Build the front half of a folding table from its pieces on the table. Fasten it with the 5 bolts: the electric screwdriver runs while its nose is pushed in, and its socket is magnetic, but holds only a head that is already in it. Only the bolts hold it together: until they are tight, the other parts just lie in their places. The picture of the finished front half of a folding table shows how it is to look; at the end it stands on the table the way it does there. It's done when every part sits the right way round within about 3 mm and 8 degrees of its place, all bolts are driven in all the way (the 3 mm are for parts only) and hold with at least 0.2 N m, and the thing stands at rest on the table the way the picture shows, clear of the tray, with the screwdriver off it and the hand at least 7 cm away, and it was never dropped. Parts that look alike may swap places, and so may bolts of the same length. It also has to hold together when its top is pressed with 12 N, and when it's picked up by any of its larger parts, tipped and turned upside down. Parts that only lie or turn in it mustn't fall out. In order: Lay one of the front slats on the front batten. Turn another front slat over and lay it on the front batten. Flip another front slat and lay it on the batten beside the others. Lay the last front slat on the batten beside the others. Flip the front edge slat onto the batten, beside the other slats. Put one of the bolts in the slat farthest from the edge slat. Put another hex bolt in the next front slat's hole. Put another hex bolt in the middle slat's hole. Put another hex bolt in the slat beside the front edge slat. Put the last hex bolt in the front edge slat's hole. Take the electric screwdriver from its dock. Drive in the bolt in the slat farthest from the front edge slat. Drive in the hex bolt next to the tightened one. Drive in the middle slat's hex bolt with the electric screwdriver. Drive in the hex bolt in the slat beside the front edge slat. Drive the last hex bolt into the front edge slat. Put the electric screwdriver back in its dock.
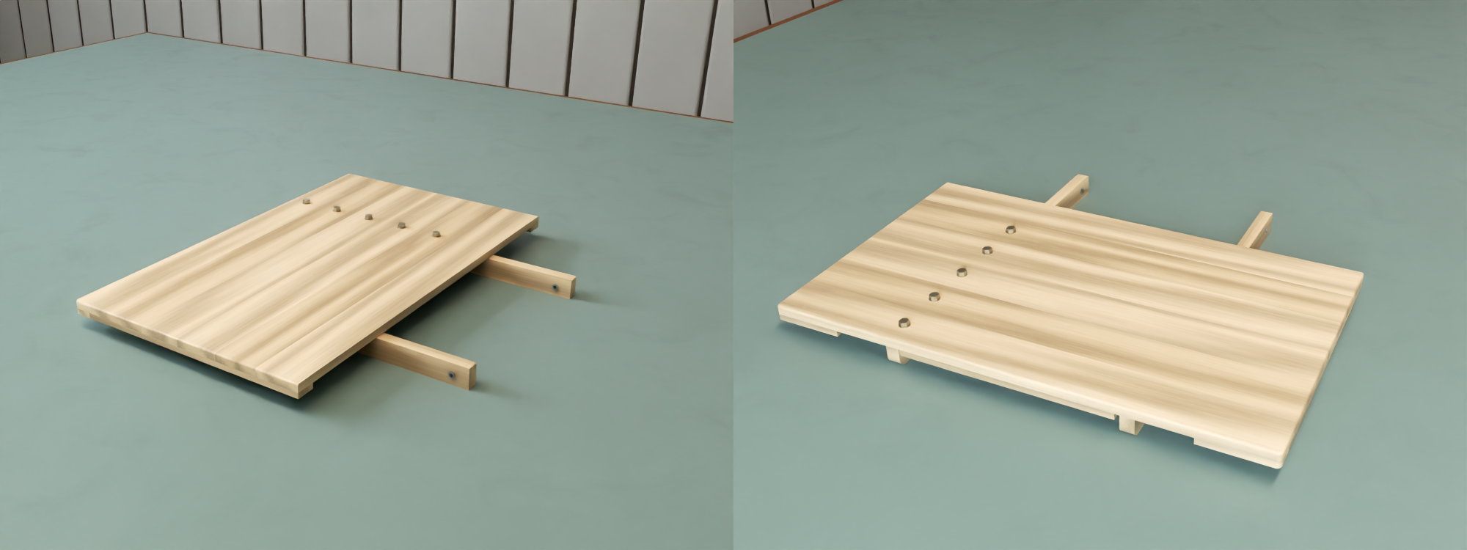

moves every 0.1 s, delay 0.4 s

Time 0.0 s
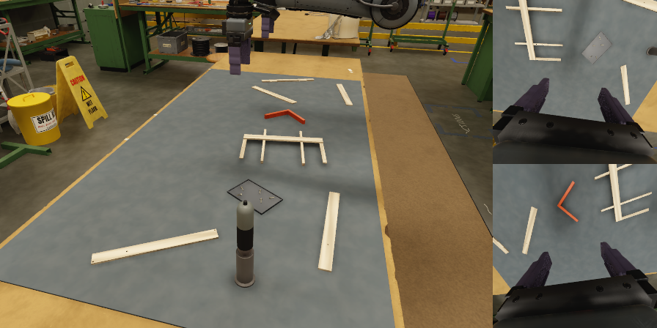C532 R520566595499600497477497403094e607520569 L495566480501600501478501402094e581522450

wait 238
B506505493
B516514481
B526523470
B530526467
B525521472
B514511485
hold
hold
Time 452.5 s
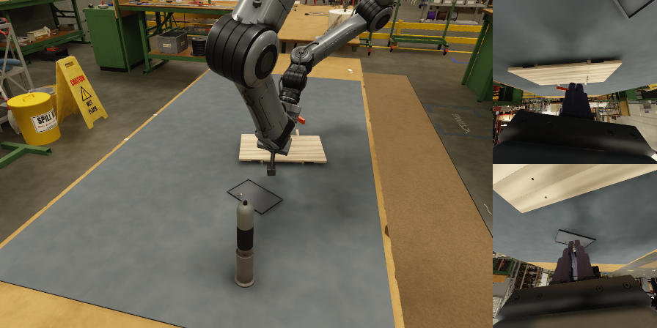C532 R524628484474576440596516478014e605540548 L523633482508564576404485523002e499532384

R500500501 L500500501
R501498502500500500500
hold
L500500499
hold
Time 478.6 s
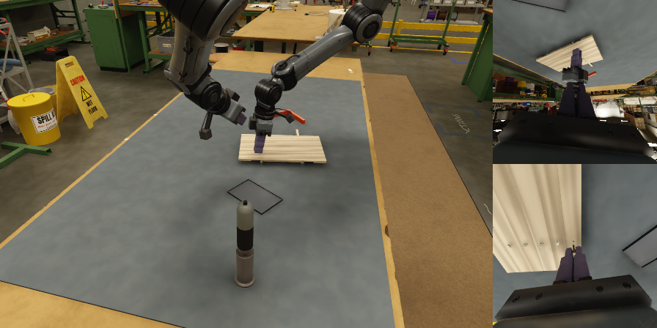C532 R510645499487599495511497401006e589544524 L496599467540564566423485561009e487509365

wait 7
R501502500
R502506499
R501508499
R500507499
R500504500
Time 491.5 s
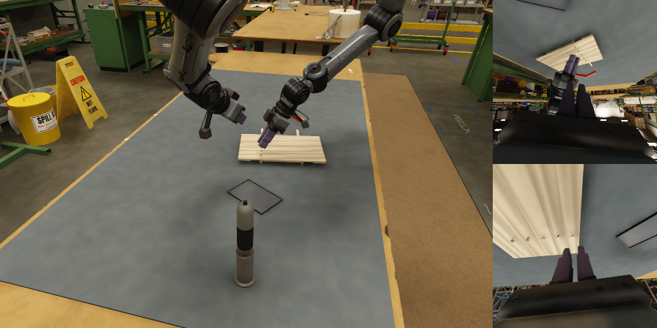C532 R514636499451587492512498401014e612545537 L496599467540564566423485561009e487509365

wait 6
R500497500e499497503 L500497500
R500491500e499490503 L500491500e499491500
R500483500e499483501 L499483500e499483500
R500477499e500476499 L499477500e500477501
R500474500e500472499 L500473500e500473501
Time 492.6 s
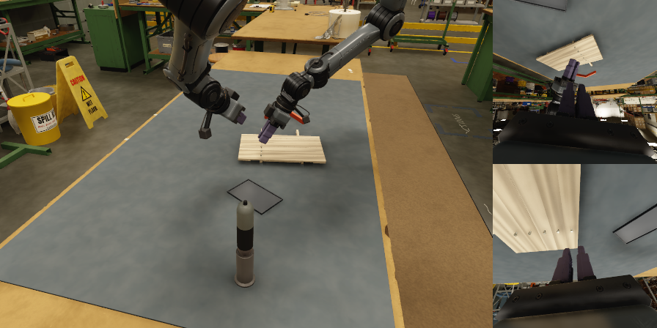C532 R514634499451587492512497401014e612545538 L496599467540564566423485561009e487508365

R500472500e499468499 L500471500e501470501
R500471500e499466498 L500472500e502470502
R500473500e499466496 L500474500e503472503
R500479500e498469494 L501479500e504475504
R500486500e497474494 L500485500e504482504
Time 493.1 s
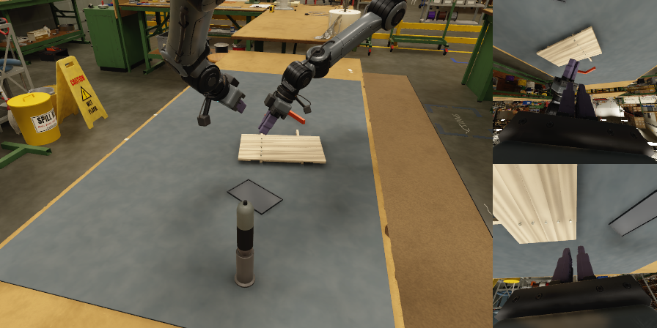C532 R514622499451587492512498401014e612533539 L496587467540564566423485561009e486496364

R500493500e498483495 L500493500
hold
R501500500
hold
hold
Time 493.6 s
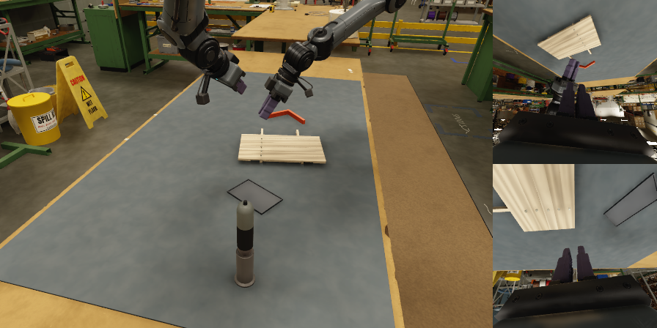C532 R513610499451587492512498401014e611521538 L495575467540564566423485561009e487485365

hold
hold
B498499506
B495497517
B491494531
B487492543
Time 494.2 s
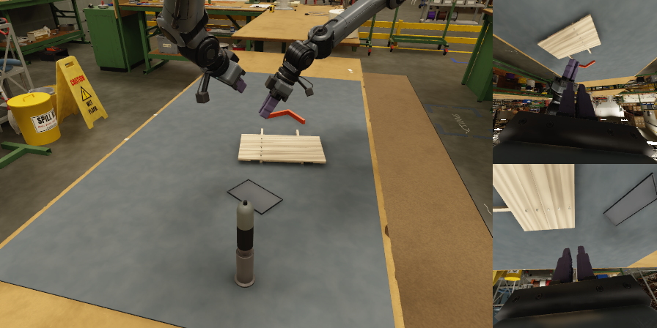C532 R514610499451587492512498401014e612521538 L496575467540564566423485561009e487485365

B484490553
B481488561
B480487567
B479486571
B478486573
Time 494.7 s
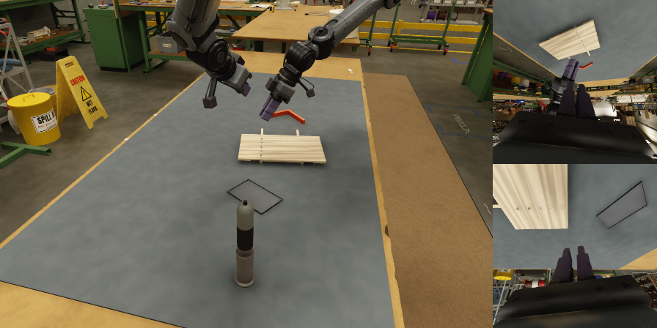C532 R515610490452587486523498403014e607521540 L501575456532564570416485553009e506485352

B479486572
B480487568
B481488563
B484489555
B487491545
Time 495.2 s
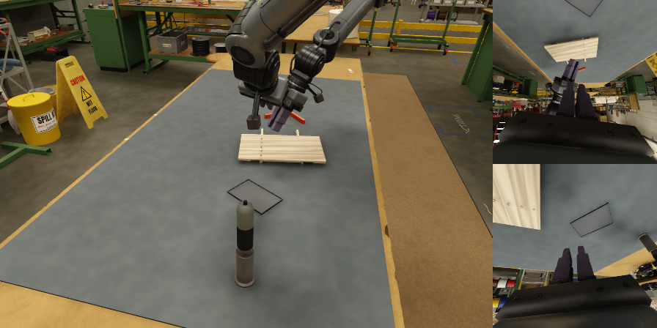C532 R523610470458587474548498413014e598521543 L518575433512564576405485528009e552485334

B490494533
B494497520
B498499508
hold
hold
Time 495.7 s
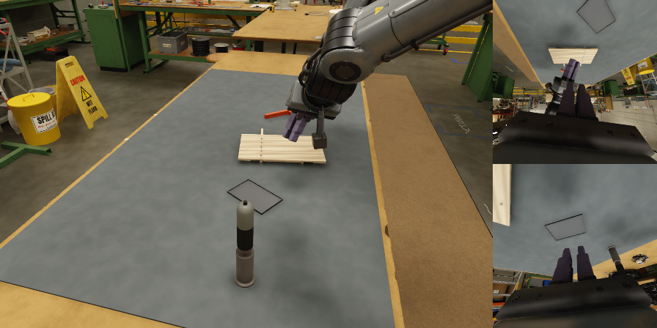C532 R532610456464587466566498425014e591521543 L536575419496564577401485507009e587485330

hold
hold
hold
hold
hold
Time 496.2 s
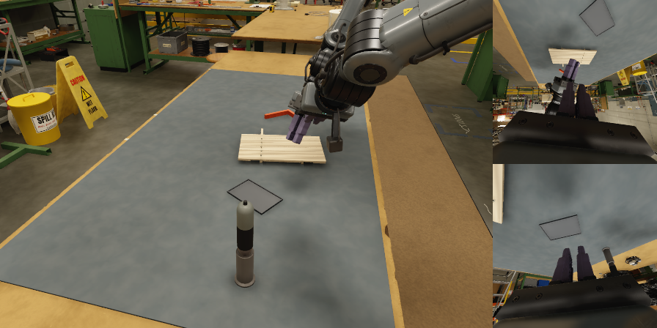C532 R533610454465587465568498426014e590521543 L537575418494564577401485505009e589485330

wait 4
L499501498499500500540
L494502494496500499540
L488504487492499499540
L480505478487499499540
L476507471483499497540
L472508466481499497527
L471509464480499497500
L470509463479499497500
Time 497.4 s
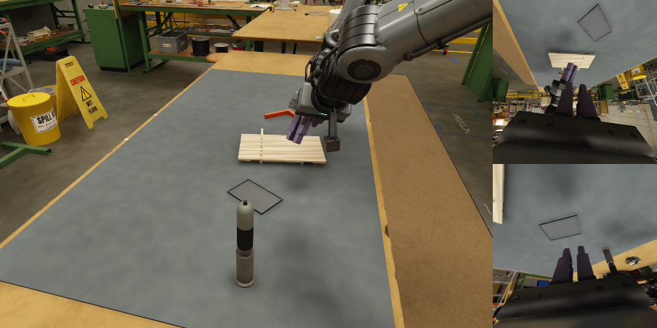C532 R533610455465587465568498426014e590521543 L534577414494571570401487506028e586484330

L469508464479499498500
L470507464479498498500
L472507464479498498500
L473508466480499498500
L475508469482499498500
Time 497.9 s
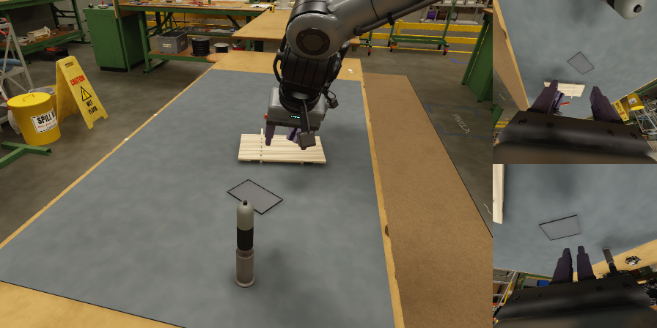C532 R533610454465587465568498426014e590521543 L518581394498592539400494507062e574485334

L481504478487499499500
L489502487491499499500
L496501494
hold
hold
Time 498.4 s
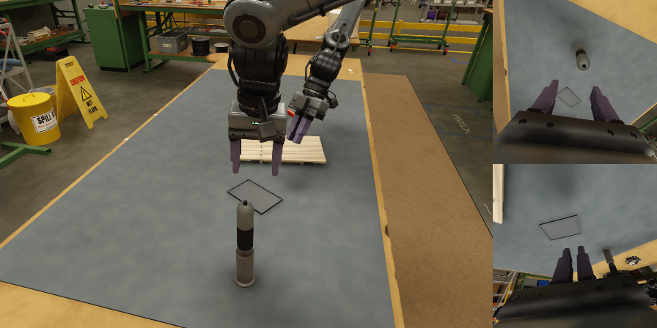C532 R533610455465587465568498426014e590521543 L503585376500600505400500505062e562487342

hold
hold
hold
hold
hold
hold
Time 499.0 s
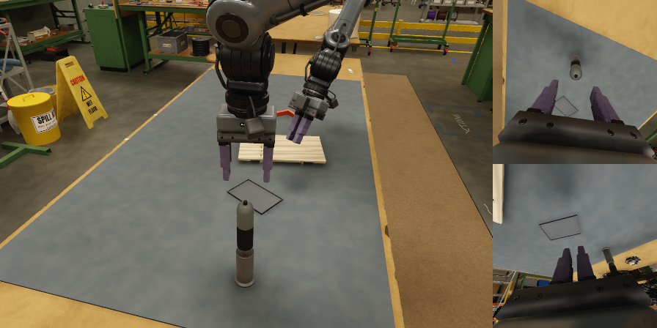C532 R533610454465587465568498426014e590521543 L501585374501600499400501504062e560487343

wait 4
L499506499
L498513497
L498525497
L498536498
L500541499
L501541500
L501537500
L500531500
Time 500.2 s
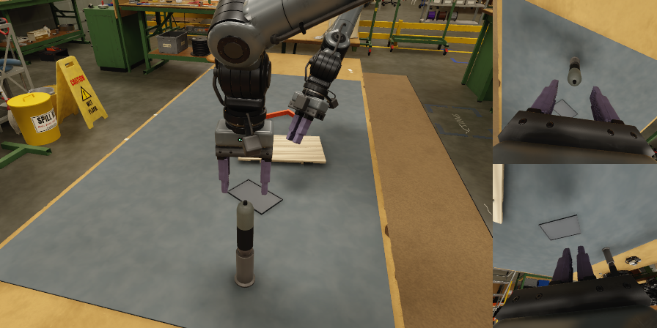C532 R533610454465587465568498426014e590521543 L500596373502600499400502504062e559491348

L499521500
L499512500
L500505499
hold
hold
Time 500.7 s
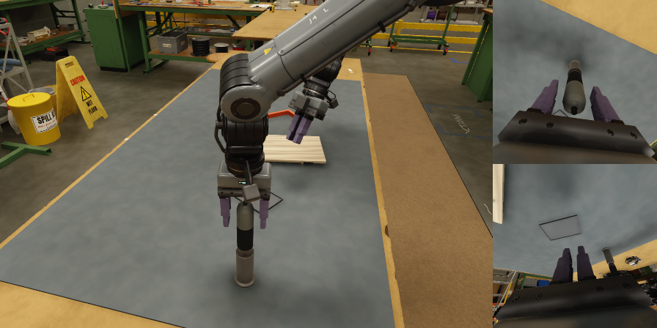C532 R533610455465587465568498426014e590521543 L500614373502600499400502504062e555498359

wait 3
L500500500500500500460
L500500500500500500460
L500500500500500500460
L500500500500500500460
L500500500500500500460
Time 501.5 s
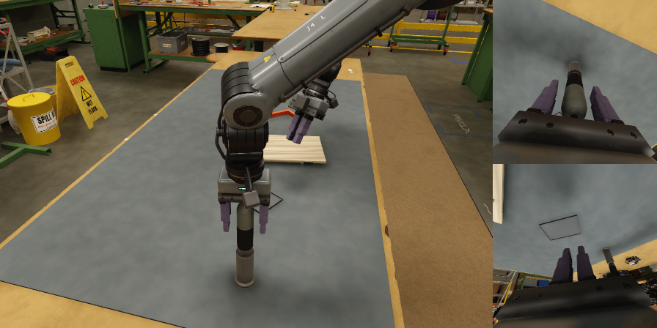C532 R533610454465587465568498426014e590521543 L500615373501600499400501504062e555499360

L499500500500500501490
L499500500500500501490
L500497500500500500490
L501493500
L501483499
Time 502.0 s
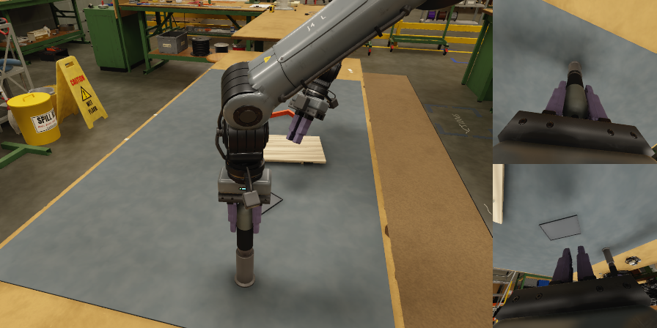C532 R533610454465587465568498426014e590521543 L501615373501600499400501504035e555499360

L501472498
L499464498
L499461499
L500460500
L500462500
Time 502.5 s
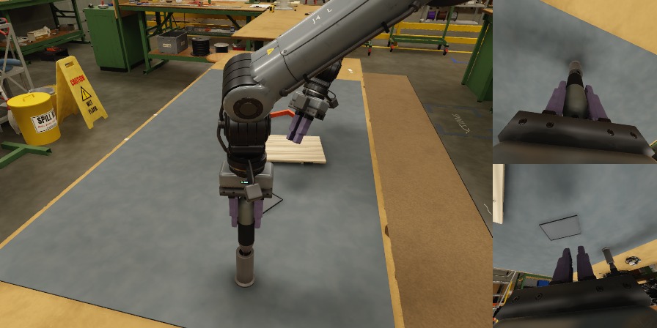C532 R533610455465587465568497426014e590521543 L501608372501600499400501504035e558496354

L499470500
L498480500
L499490501
L500496501
hold
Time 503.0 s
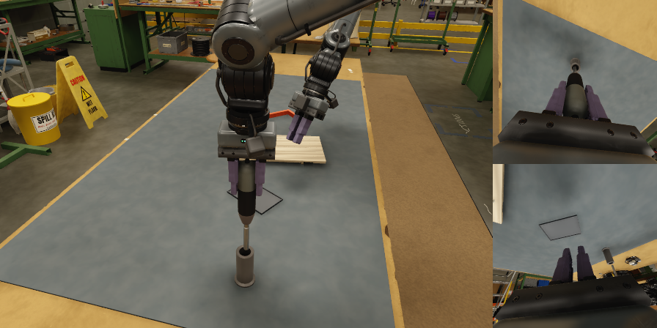C532 R533610454465587465568497426014e590521543 L501588372501600499400501504035e561488344

L500499499
hold
hold
hold
hold
hold
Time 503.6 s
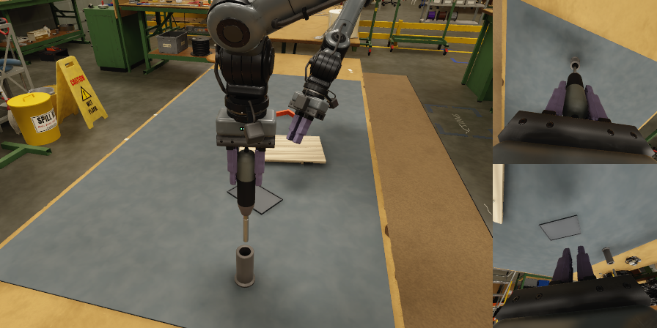C532 R533610455465587465568498426014e590521543 L501586372501600499400501504035e561487343

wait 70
R500501501500500500495 L500499503500499500500
R501502503500501500500 L502499510500498500500
R503504506500503499500 L506501520500496500500
R505507510501505498504 L510503531500493500500
R506509514501507498500 L513504540500490500500
R508510515501507498500 L514505545500489500500
R509510515501507498500 L515506549501489500500e496515518
R508510516501508498500 L514506550501489500500
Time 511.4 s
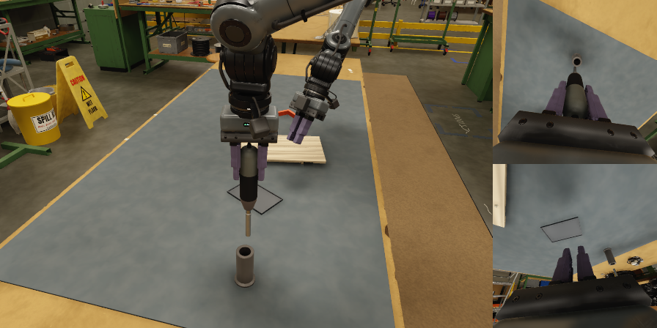C532 R534612457465588467564497424008e592522544 L504587381501600499400501498035e561490345

R508510516501507498500 L513506550500489500500
R507510515501507498500 L513506550500489500500
R507510515501508498500 L512505549500489500500
R508510516501508498500 L512503548500489500500
R507509517501507499500 L513502550501489500500
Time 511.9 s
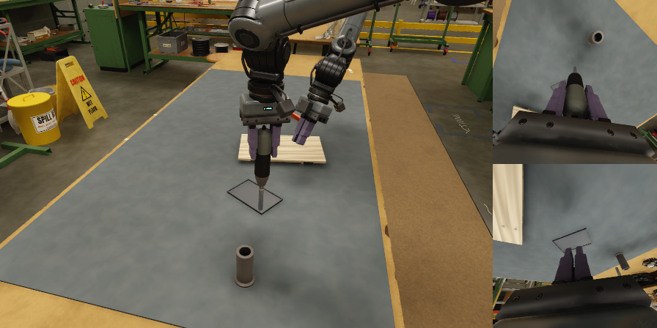C532 R539617466464589473553496415008e597522546 L511591408501600500403501476035e559499356

R507510516501507499500 L514503551501489500500
R507510515500508499500 L514504550500489500500
R508510515501508499500 L514502550500489500500
R508510516501507499500 L515502550500489500500
R507509516501507499500 L516504550500489500500
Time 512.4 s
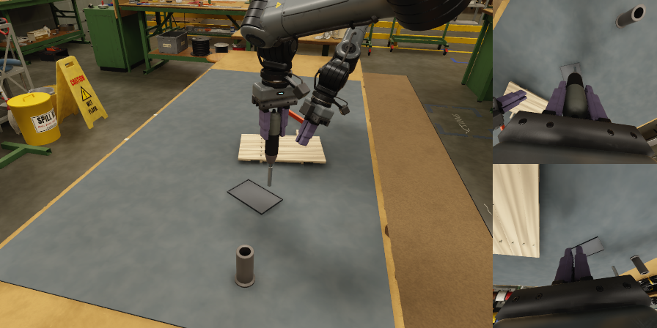C532 R543623475464591480540496408008e602522547 L518593436501600500410501455035e557508374

R508509517501508499500e504499503 L515505550500489500500
R507509515501507499500 L514505548500490500500
R504508513501506499500 L512504542501491500500
R504506509500505499500 L509502529501494500500
R503503505500503500500 L505500516500496500500
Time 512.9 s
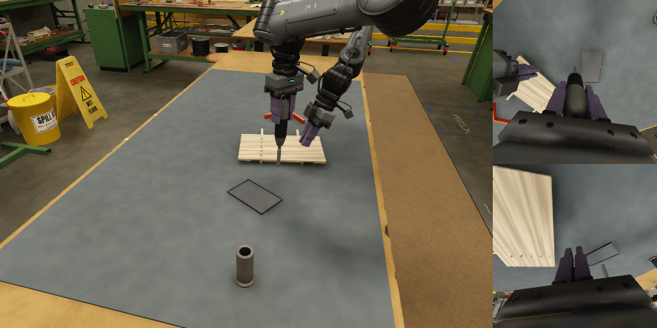C532 R548629484463592487526497403008e606522548 L526596464501600500422500437035e559514397

R502501501 L501499507
hold
hold
R499500500
hold
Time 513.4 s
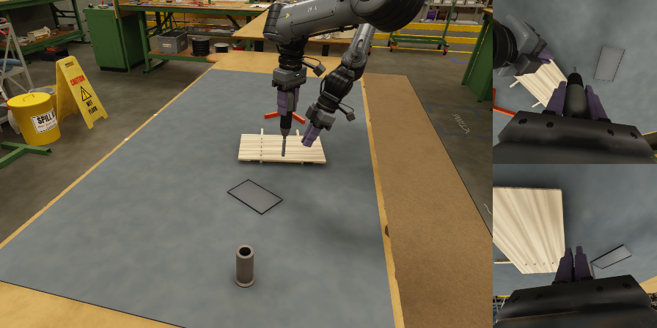C532 R550631488463592491518497402008e607522548 L530597478501600500430501429035e560514408

B502498498
B508491491
B516480480
B525469470
B532461463
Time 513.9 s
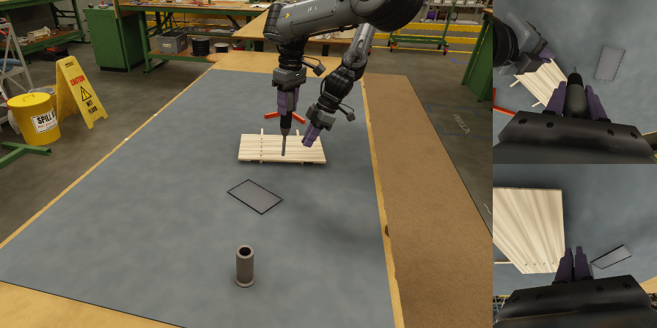C532 R550631488463592490518497402008e607522548 L530598478501600500429501429035e560514409

B535457459
B534457459
B531461462
B526468469
B518478478
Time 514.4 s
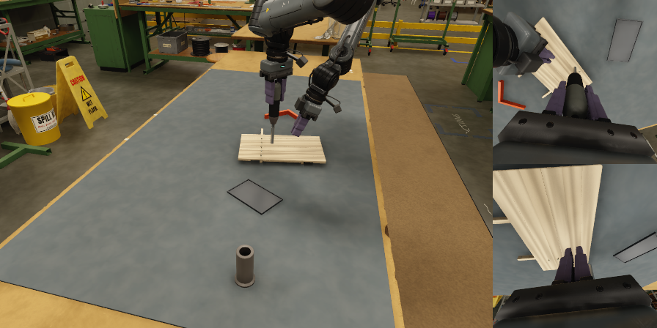C532 R540631515462592495506497400008e605522567 L520597507501600500421501438035e541514434

B508490489
hold
hold
hold
hold
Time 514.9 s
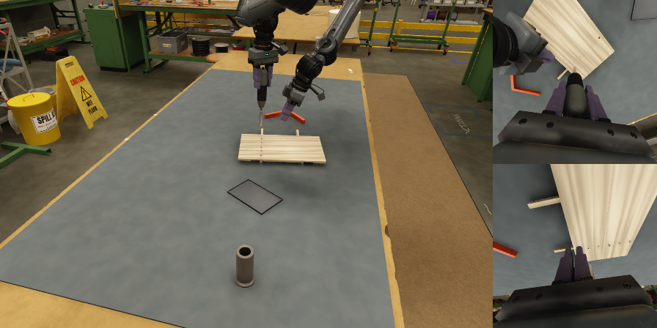C532 R535631540462592499496497400008e605522584 L514597534501600500415501447035e528514458

R500500501
hold
hold
hold
hold
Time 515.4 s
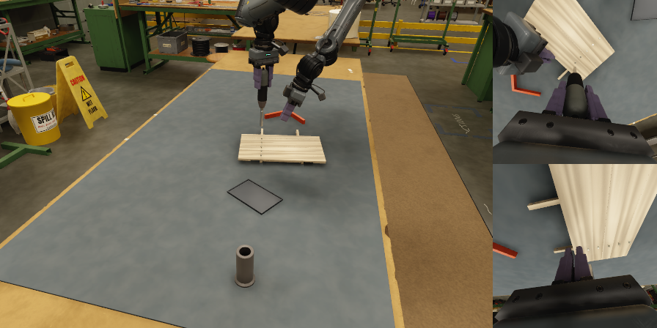C532 R535631538462592499496497400008e605522583 L514597532501600500416501446035e528514458

hold
hold
R500502500 L500501500
R500506500e500506500 L500505500e500506500
R500507500 L500506500
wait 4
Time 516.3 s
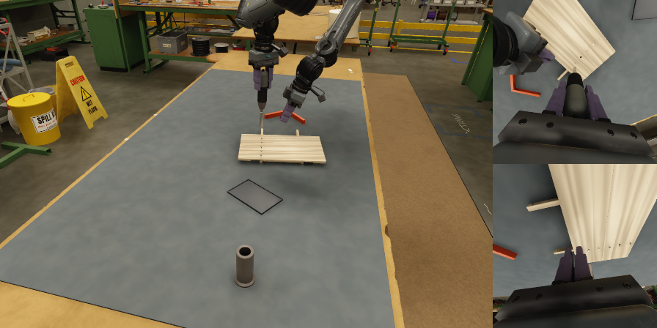C532 R535633538462592499496497400008e605524583 L514600532501600500416501446035e528516458

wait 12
R500504500 L500503499
R500510500 L500507498
R500517499 L501512496
R501523499 L502516496
R501524499 L502515496
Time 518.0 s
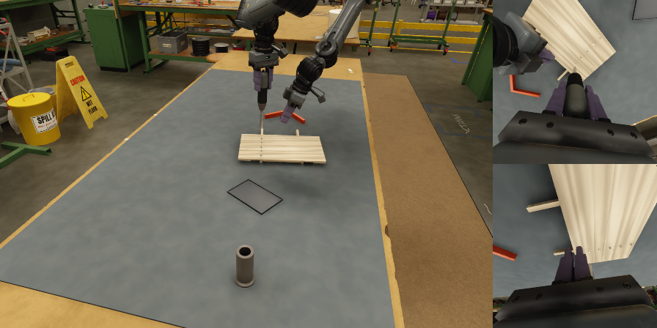C532 R536634538462592499496497400008e604524582 L514600533501600500416501446035e528516458

R501521499e489505485 L501511498
R500514500 L500507499
R501507501 L500505500
R501505500 L500504500
R500504499 L500504500
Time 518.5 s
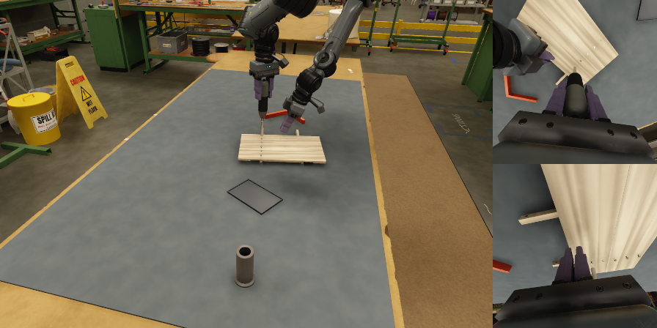C532 R536646538462592499496497400008e599526574 L515608531501600500416501446035e528516457

R500503500 L500504500
R500504502 L500504500
R500503501
hold
hold
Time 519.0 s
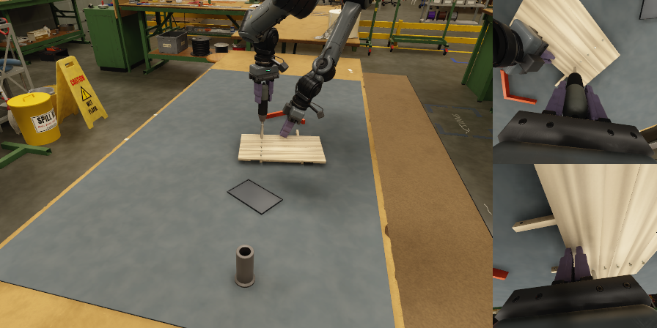C532 R536649538462592499496497400008e598527571 L515610531501600500416501447035e528517458

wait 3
L500502499
hold
hold
L500502500
L500503500
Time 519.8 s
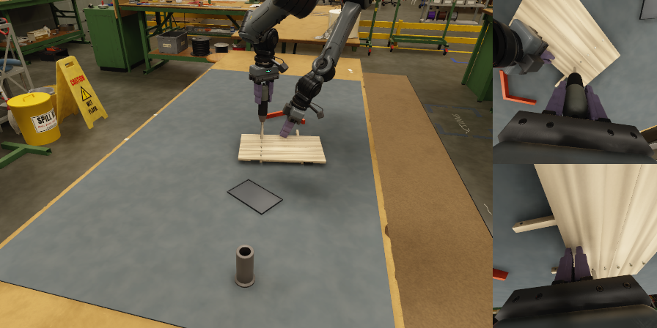C532 R536649538462592499496497400008e598527571 L515611531501600500415501447035e528517458

hold
hold
hold
hold
hold
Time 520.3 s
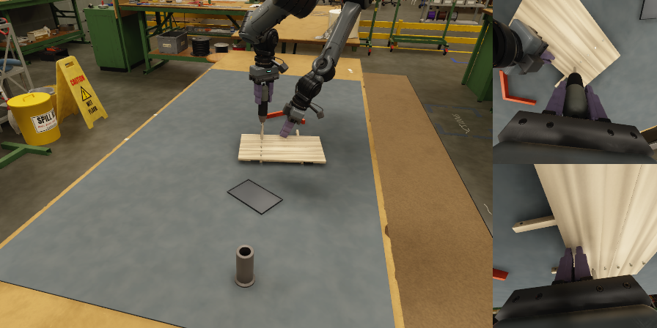C532 R536649538462592499496497400008e598527571 L515611531501600499416501446035e528516458

L500502499
hold
hold
L500503499
hold
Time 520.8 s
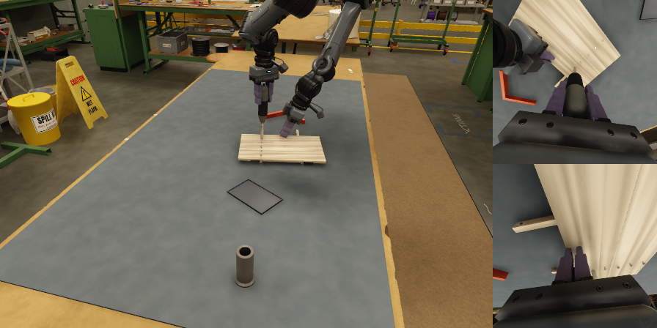C532 R536649538462592499496497400008e598527571 L515611531501600499416501446035e528517458

hold
hold
hold
hold
hold
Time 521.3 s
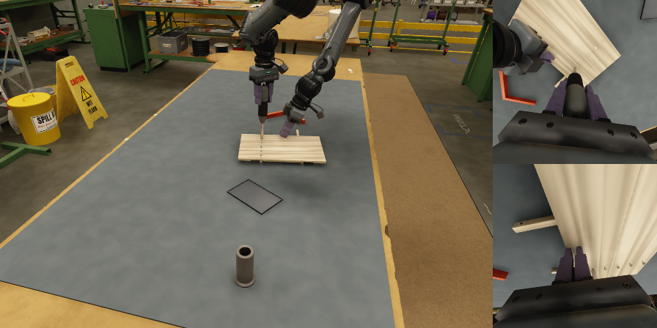C532 R536649538462592499496497400008e598527571 L515611531501600500416501446035e528517458

L500503500
hold
hold
L500502499
hold
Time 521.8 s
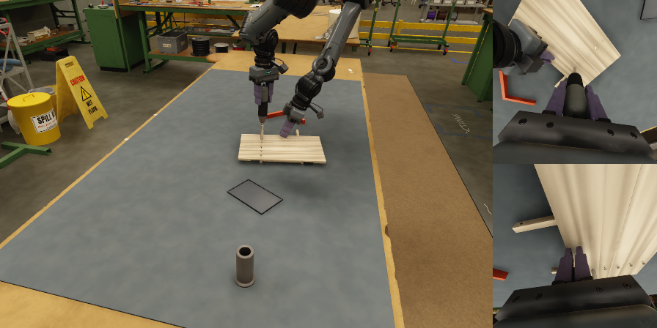C532 R536649538462592499496497400008e598527571 L515612531501600500416501446035e528517458

hold
hold
L500503499
hold
hold
